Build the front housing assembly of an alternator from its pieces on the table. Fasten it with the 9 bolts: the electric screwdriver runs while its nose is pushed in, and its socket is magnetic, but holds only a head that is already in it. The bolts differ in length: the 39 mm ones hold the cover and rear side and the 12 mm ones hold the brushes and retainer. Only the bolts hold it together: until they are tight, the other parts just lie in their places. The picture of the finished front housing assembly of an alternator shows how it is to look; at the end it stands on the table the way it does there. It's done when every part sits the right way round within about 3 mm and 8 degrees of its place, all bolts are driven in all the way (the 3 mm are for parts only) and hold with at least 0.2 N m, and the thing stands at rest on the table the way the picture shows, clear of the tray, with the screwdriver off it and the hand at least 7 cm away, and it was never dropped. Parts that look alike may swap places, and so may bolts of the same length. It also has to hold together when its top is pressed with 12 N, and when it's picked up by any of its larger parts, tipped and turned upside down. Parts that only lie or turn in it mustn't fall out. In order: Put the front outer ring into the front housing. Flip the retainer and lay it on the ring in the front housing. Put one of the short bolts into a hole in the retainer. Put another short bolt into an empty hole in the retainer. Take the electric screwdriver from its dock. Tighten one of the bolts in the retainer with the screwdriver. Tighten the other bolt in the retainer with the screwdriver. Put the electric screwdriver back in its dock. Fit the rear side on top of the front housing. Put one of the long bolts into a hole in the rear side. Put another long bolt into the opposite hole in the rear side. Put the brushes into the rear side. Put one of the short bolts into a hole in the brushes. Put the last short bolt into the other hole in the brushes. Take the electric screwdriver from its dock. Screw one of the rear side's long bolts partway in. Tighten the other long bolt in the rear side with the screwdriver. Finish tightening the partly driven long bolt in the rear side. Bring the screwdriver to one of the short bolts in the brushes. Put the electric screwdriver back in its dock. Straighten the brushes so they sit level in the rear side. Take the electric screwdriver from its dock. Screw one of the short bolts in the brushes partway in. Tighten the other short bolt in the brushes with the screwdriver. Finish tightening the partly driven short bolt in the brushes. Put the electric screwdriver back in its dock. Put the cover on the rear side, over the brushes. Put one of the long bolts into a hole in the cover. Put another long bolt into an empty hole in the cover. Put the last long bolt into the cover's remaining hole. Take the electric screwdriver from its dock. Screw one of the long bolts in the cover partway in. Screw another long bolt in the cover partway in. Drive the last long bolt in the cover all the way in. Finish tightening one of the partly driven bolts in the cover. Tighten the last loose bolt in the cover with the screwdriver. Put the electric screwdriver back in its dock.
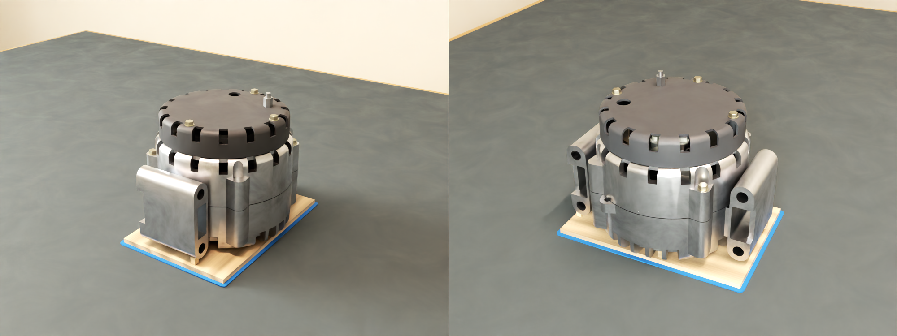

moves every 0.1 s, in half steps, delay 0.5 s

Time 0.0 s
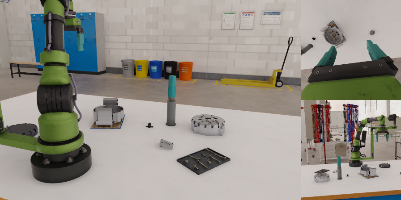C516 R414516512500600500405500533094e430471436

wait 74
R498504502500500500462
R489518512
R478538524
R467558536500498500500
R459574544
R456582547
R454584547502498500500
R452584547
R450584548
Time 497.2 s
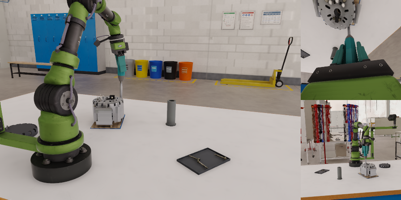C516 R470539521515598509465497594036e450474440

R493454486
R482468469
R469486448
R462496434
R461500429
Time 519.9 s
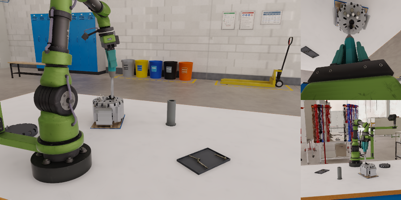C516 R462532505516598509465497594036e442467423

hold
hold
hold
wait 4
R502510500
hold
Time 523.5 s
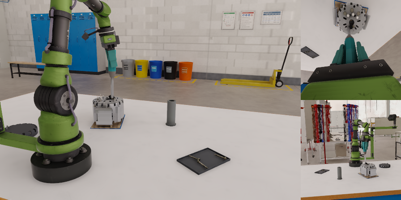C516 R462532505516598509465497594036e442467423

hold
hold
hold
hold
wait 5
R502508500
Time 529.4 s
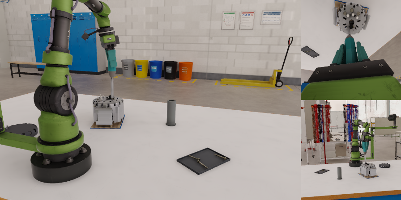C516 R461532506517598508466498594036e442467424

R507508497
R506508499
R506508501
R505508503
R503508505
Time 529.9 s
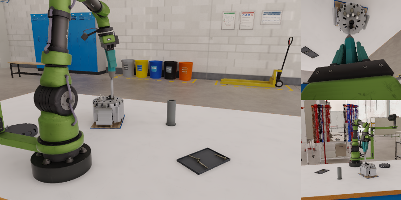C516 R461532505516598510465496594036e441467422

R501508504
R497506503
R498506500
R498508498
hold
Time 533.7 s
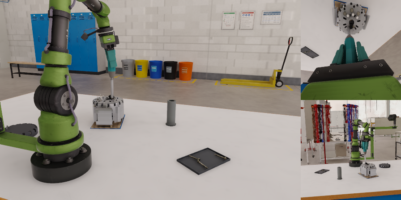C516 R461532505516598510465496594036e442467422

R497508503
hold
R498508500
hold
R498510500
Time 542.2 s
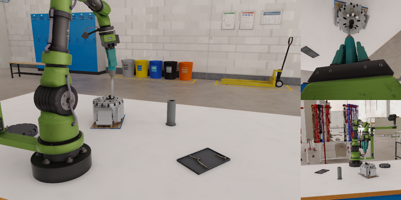C516 R462531505516598509465497594036e442467423

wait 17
R500500500
R500498502
R500494500
R498492500
R498488500
R498484500
R498482498
R497482495
R492486492
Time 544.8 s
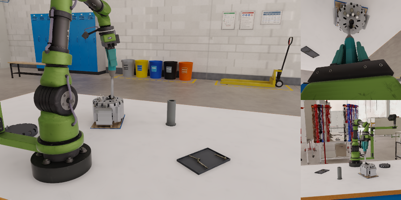C516 R462531505516598509465497594036e442467424

R486490489
R481494483
R480496481
R489498487
hold
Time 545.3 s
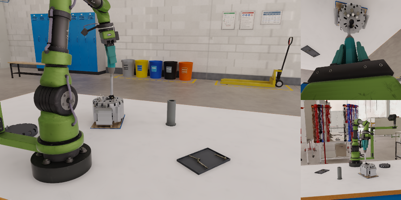C516 R461528505515598509465497594036e442467423

R500498500
hold
hold
hold
hold
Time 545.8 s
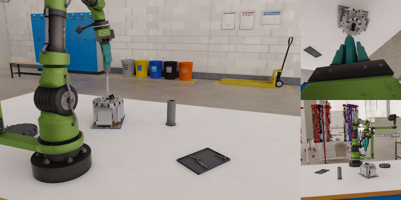C516 R457526501516598509465497594036e439466418

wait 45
R500494500
R500482500
R500472500
R502464500
R515466499500496500500
R548484499500486500500
R579502497500478500500
R595512497500474500500
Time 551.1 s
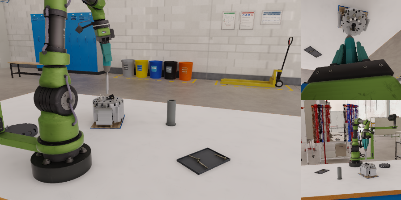C516 R457525501515598509465497594036e439466419

R601514498500472498500
R603512499500470498500
R603508499500470498500
R601508496500470498500
R599510496500470498500e548514521
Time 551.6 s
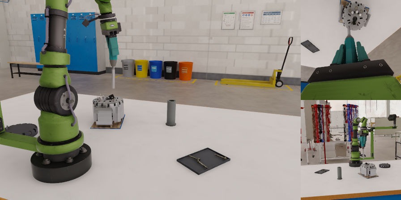C516 R466520501514598510457497590036e441466419

R601512498500470498500
R601512498500470500500
R597512500500472500500
R589516498500474498500
R568522499500480498500
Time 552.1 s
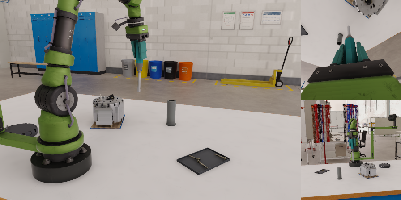C516 R494523500512598514434497575036e449468425

R543530500500488498500
R520538501
R506546499500498500500
R500552500
R498558502
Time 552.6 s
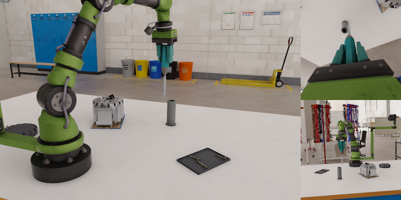C516 R521527500508598517416498554036e465475432

R498566500
R498568500
R498562500
R498548502
R500532502
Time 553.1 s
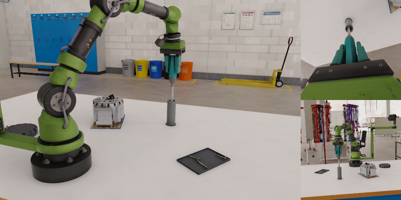C516 R527539500507598517413498549036e470478433

R500518500
R500512498
R500510498
hold
hold
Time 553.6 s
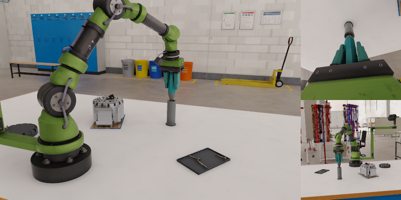C516 R527556500507598517413498549036e472479435

hold
hold
R500504498500500502518
hold
hold
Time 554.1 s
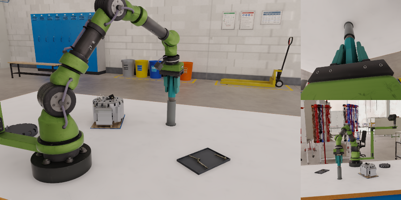C516 R527559500508598518413498549036e472480435

hold
R498498500
R498482498
R497460493
R495440487
R490428479
R481430465
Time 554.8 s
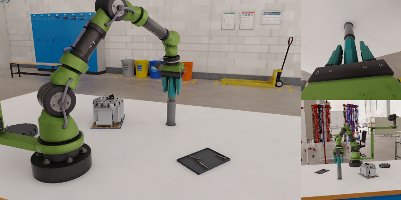C516 R527560500507598518413497549054e473480435

R472442451
R470460450
R476472462
R486486478
R495496493
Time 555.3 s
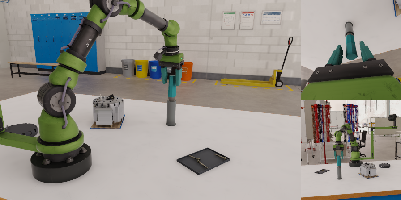C516 R525548497507598518413497549054e469477432

hold
hold
hold
hold
hold
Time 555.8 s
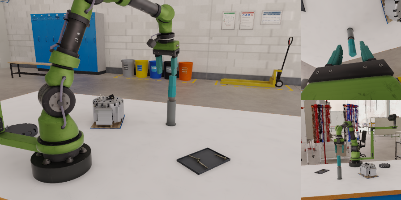C516 R519537487507598518413497549054e459470423

hold
R498500502498502500490
R482506506496506501500
R465514510495514503500
R445522518493522505500
R431526525488526508500
R424528528488528509500
R420530527488530509500
R418532528487532511500
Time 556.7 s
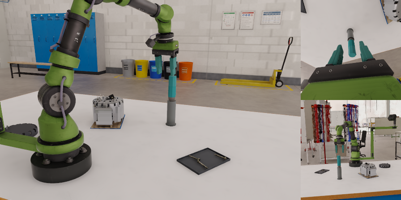C516 R518538487507598516414498551045e459470424

R418534528489532512500
R416532528491530512500
R413532529491530512500
R413532529491530514500
R414530527493530515500
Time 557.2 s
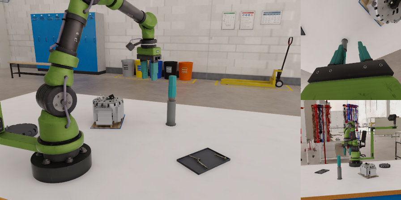C516 R499545493503600505429499571044e455470427

R419528524493530513500e501508521
R427528522495526511500
R445522518498520510500
R460514513498514508500
R480508506499508504500
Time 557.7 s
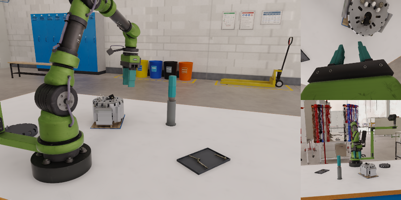C516 R476554501492600496453500588044e454472435

hold
hold
hold
hold
hold
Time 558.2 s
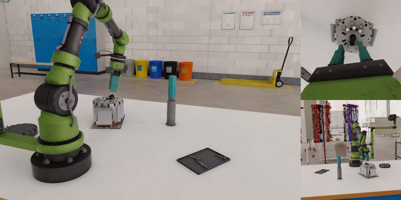C516 R459560507481598494473500596044e453474440

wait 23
R502502502498500498496
R507504506496500491500
R511506507495498485500
R513506507494498480500
R513508505494498480500
R509508504495500485496
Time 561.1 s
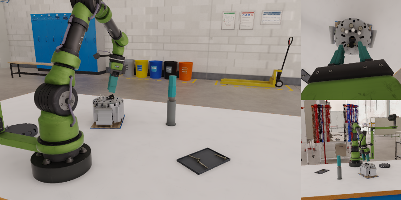C516 R458561507481598495474500596044e453474440

R505508503498500491500
R502510500499500496496
R501512496
R498510498500500500496
R500508498
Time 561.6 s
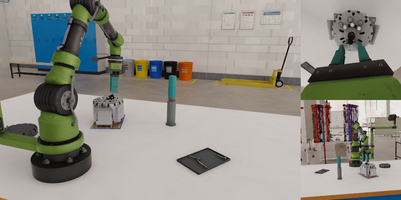C516 R461563508496599490473509596036e452476443

R500506498500500500496
R500504498
R498502500500500500496
hold
hold
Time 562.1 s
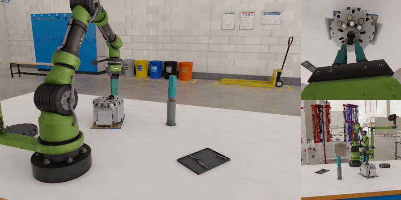C516 R461565508499599489474510596028e451476444

R500500500500500500496
hold
R500500500500500500496
hold
R500500500500500500497
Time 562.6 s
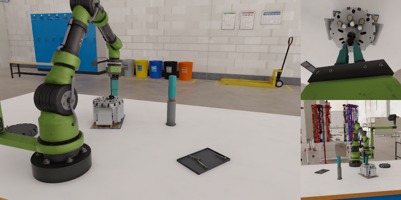C516 R461566508499599489474510596020e451476444

hold
hold
hold
hold
hold
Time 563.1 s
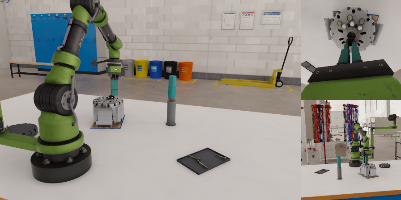C516 R461566508499599489474510596012e451476444

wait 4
R500496500
R498494500
R496492501
R494490501
R496490501
R496490501500500502500
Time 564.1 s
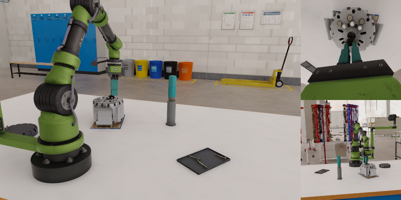C516 R461566508499599489474510596012e451476444

R498494500499502504500
R500498498501504506500
R502502498500506510500
R504500499501508513500
R504500499501510515500
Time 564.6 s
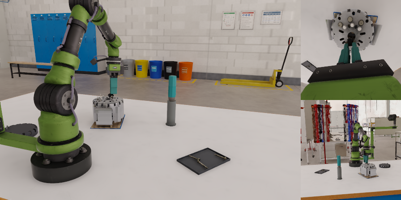C516 R460564508499599489474510596012e450476444

R502502498501510515500
R505502497502512519500
R505502497501514521500
R504502499501516521500
R504502499504514519500
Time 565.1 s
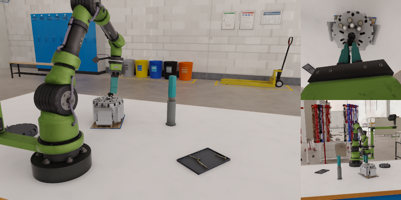C516 R460563508491599489477508597012e452476444

R504500499504514517500
R502500500503512513500
R502502500502508511500
R502502498502506511500
R502500498503506507500
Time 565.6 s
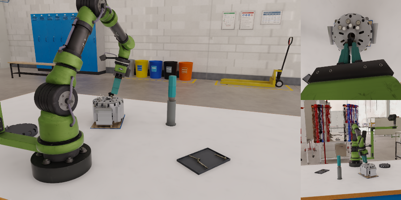C516 R461563507472596493488504599012e457477443

R502500500501504504500
hold
R500502500
hold
hold
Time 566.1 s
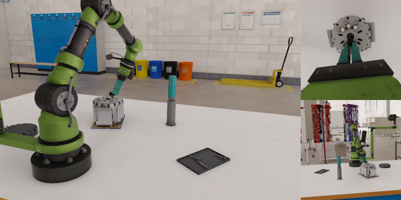C516 R462564507460592499498501600012e460478442

hold
hold
hold
hold
hold
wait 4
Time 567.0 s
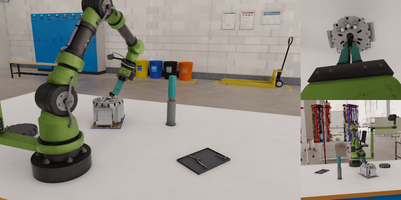C516 R463564507458591500499500600012e461478442

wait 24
R500504500
hold
R498504500
hold
hold
hold
hold
hold
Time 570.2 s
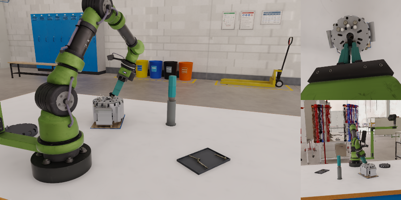C516 R462565507458591500499500600012e461478442

hold
R500502500
hold
R500504500
hold
R500502500
R500502500
R500504500
R500504500
R502504500
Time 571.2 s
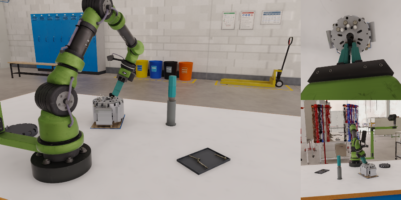C516 R462565507458591500499500600012e461478442

R502504500
hold
R500502500
R500502500
hold
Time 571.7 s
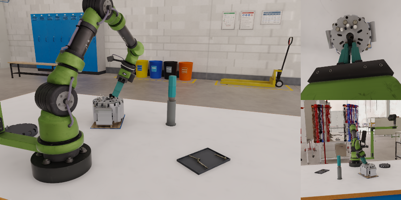C516 R462566507458591500499500600012e461479443

hold
hold
hold
R500502500
hold
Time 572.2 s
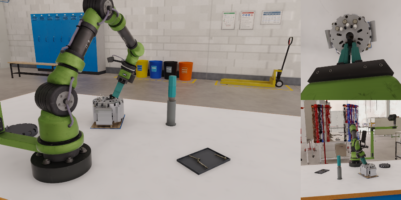C516 R462567507458591500499500600012e462479443

R500502500
R500502500
R500504500
hold
hold
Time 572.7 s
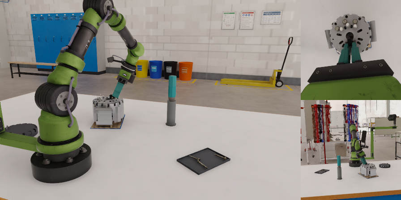C516 R462567507458591500499500600012e462479443

hold
hold
hold
hold
hold
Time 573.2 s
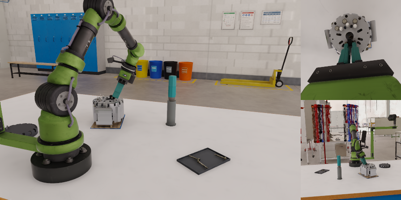C516 R463568507458591500499500600012e462479443

hold
hold
hold
hold
hold
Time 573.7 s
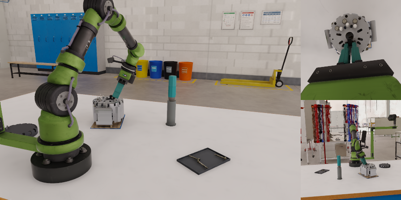C516 R463568507458591500499500600012e462479443

hold
hold
hold
hold
hold
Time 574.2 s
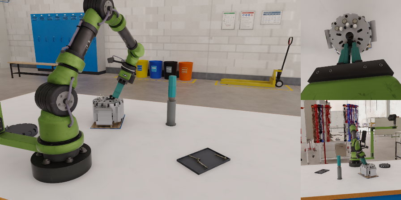C516 R463568507458591500499500600012e462479443

hold
hold
hold
hold
hold
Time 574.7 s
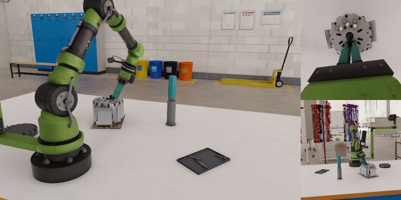C516 R463568507458591500499500600012e462479443

hold
hold
hold
hold
hold
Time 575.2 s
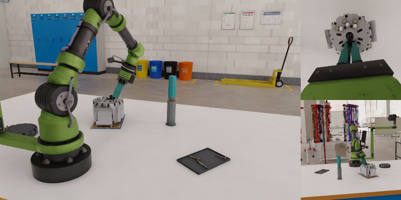C516 R463568507458591500499500600012e462479443

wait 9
R498502500500500500508
hold
hold
hold
R500502500
hold
hold
R500494500
R500486500500500500525
